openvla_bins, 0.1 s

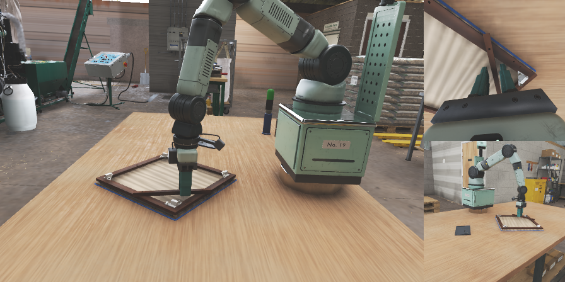R -74 130 798, -6 96 29, 19 30 -94, 26. Camera 396, 5 -96 -29

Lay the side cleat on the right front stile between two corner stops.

128 128 128 128 128 128 1
